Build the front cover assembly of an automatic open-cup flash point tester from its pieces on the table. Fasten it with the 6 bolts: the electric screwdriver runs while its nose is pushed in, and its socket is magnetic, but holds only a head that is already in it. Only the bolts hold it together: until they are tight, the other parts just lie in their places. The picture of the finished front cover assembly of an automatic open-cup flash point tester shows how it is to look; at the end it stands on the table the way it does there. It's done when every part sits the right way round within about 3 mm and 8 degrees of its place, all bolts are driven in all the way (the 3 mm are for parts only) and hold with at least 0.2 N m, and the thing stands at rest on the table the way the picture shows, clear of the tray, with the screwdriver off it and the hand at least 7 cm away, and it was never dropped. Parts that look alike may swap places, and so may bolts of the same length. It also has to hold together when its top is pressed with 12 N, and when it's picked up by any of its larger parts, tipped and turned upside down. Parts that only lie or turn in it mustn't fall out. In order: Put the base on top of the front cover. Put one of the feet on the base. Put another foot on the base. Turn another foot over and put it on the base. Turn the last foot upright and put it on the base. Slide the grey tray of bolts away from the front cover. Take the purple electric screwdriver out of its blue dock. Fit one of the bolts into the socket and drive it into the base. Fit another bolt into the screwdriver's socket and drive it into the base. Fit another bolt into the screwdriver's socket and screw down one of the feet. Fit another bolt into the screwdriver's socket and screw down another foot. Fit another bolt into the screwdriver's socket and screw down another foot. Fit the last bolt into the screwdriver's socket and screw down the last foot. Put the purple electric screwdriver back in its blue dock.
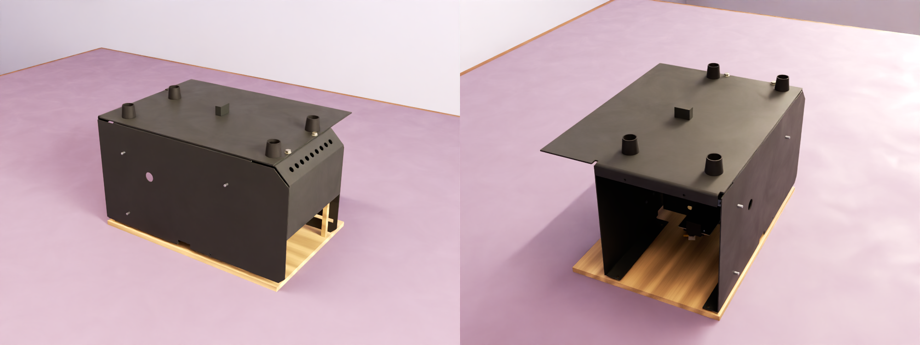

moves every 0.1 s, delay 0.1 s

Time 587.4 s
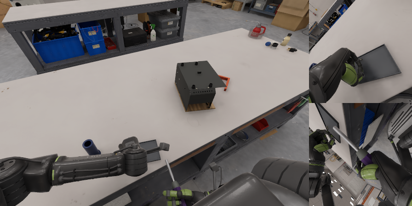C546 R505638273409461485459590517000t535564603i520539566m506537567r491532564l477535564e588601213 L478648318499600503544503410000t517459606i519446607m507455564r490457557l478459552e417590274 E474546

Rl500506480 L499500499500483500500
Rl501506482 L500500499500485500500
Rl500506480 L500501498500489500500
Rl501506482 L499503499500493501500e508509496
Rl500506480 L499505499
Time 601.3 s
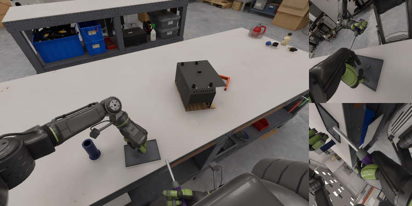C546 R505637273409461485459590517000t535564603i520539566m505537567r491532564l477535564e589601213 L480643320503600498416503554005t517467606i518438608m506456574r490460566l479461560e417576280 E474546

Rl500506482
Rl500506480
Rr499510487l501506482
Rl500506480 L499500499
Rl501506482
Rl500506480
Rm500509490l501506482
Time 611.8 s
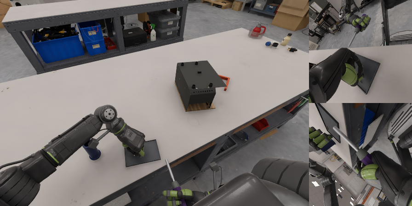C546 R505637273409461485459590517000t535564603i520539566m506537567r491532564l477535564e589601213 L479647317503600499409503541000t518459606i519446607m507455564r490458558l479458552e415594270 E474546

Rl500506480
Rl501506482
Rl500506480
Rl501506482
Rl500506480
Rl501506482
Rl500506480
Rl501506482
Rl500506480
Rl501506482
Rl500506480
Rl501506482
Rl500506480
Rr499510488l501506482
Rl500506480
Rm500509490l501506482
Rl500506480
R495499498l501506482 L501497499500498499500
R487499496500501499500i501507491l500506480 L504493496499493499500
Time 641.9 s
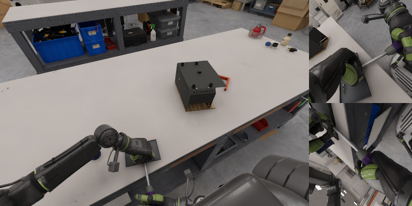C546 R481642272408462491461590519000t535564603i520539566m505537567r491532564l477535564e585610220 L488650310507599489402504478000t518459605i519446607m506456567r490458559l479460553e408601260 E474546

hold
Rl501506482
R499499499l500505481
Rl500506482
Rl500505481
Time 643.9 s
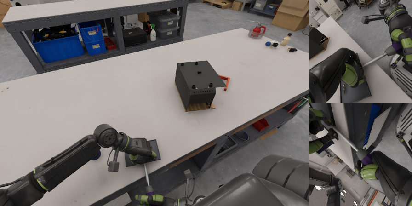C546 R481642272408462491460590519000t535564603i520539566m505537567r491532564l477535564e585610220 L488649310507599489402504478008t518470607i518437608m506456572r490458561l479461556e408601260 E474546

R501497494 L499484504t500498499r499500502l500500502
R501495490l501504482 L499487503m500500501r499500502
R502494489 L499493501
R502494491i501507491 Ll500499501
Lr500501501
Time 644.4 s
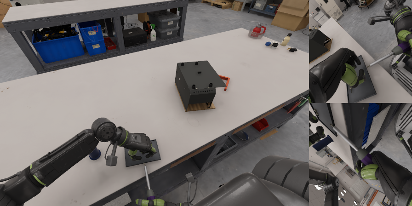C546 R482640267408462491461590519000t535564603i520539566m505537567r491532564l477535564e586607217 L488643311507599489402504478006t518468607i518438608m507456574r490458564l479462559e407598262 E474546

hold
Ll500500501
Lr500501501
hold
Rr498510487
hold
L500499500
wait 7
Rl502504482
hold
hold
Rl501506482
Rl500505481
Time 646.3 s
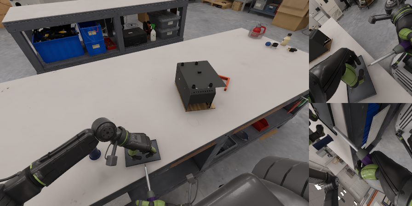C546 R482640267408462491460590519000t535564603i520539566m505537567r491532564l477535564e586606217 L488643311507599489402504478006t518468607i518438608m507456574r490460566l479461560e407598262 E474546

Rr499511488l500506482
Rl500505481
Ri500508491l501506482
Rl500505481
Rl501506482
Rl500505481
Rl501505481
hold
hold
Rl501506482
Rl501505481
Rl501506482
Rl501505481
Rl501504482
hold
hold
Rr498510488
hold
Ri501507491
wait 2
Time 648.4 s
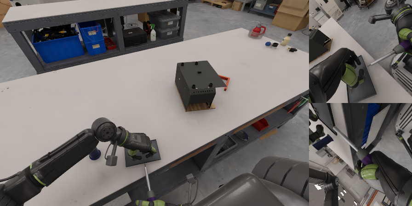C546 R482640267408462491460590519000t535564603i520539566m505537567r491532564l477535564e586606217 L488643311507599489402504478006t518468607i518438608m507456574r490460566l479461560e407598262 E474546

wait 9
Rr499510488
Rl502504482
hold
hold
hold
hold
hold
Rl501504482
hold
Rm499509490
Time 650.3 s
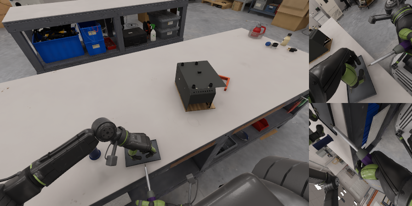C546 R482640267408462491460590519000t535564603i520539566m505537567r491532564l477535564e586606217 L488643311507599489402504478006t518468607i518438608m507456574r490460566l479461560e407598262 E474546

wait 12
Rm500509490
hold
hold
hold
hold
hold
hold
hold
hold
hold
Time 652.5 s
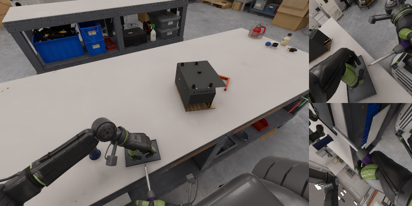C546 R482640267408462491460590519000t535564603i520539566m505537567r491532564l477535564e586606217 L488643311507599489402504478006t518468607i518438608m507456574r490460566l479461560e407598262 E474546

hold
hold
hold
hold
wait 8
Ri500508491
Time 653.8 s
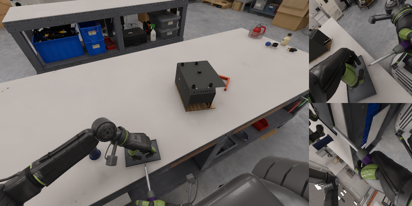C546 R482640267408462491460590519000t535564603i520539566m505537567r491532564l477535564e586606217 L488643311507599489402504478006t518468607i518438608m507456574r490460566l479461560e407598262 E474546

hold
hold
hold
hold
hold
hold
Rr498510488
hold
hold
hold
Ri501507490
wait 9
Ri501508491r499510488
hold
hold
hold
hold
hold
hold
hold
Rl501504482
hold
hold
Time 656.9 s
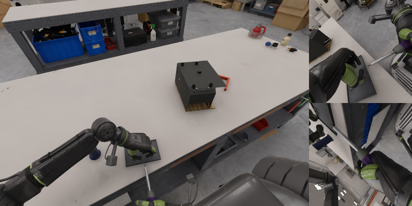C546 R482640267408462491460590519000t535564603i520539566m505537567r491532564l477535564e586606217 L488643311507599489402504478006t518468607i518438608m507456574r490460566l479461560e407598262 E474546

Ri500508491
hold
hold
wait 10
Ri501507491 L496498499500499501500
L485494497501497501500
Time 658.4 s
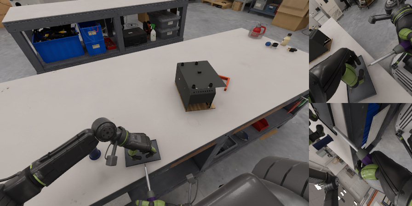C546 R482640267408462491460590519000t535564603i520539566m505537567r491532564l477535564e586606217 L487643311506599489403504478006t518468607i518438608m507456574r490460566l479461560e407598261 E474546

L473490494502494501500
L461486492503491501500
R498497501500501500500 L454483490503490501500
R495493507498503503500 L452482489503489501500
R491486514496505507500 L452482489503489501500
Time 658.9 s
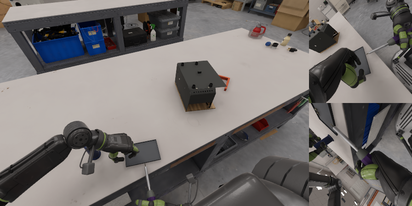C546 R482638269409459493459589519000t535564603i520539566m505537567r491532564l477535564e586607217 L466635307505600496407503462006t518468607i518438608m507456574r490460566l479461560e390594248 E474546

R486480520494508510500e490511505 L454482489503490502500
R484475525493510512500e490513508 L458483490503490502500
R485474527493510513500e490513511 L467486493503492501500
R487474528493510513500e492512514 L478490495501495501500
R490472529492510513500e492512513 L489495498
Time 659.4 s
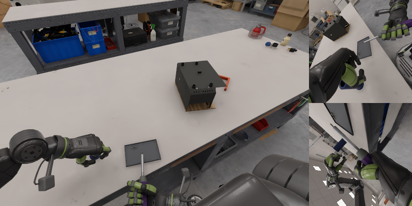C546 R474625283421440514442580517000t535564603i520539566m505537567r491532564l477535564e580614222 L446627303503600502415504448006t518468607i518438608m507456574r490460566l479461560e379587232 E474546

R494469531492510513500e492511512 L497499500500499500500
R499468533493510513500e495510514
R504468534493510513500e493509511 L501499500
R507469533493511512500
R510470532493512512500
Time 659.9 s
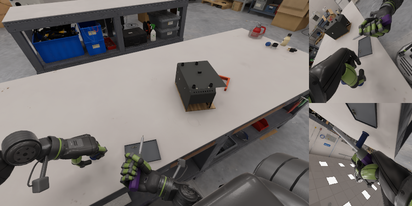C546 R475609300441427535428567518000t535564603i520539566m505537567r491532564l477535564e577618227 L445627302503600502415504447006t518468607i518438608m507456574r490460566l479461560e378586231 E474546

R512469532493512512500l502504482
R514469532493512512500
R516469533493512511500i501508491
R517468533493511511500l501506482
R519469534494510511500l500505481
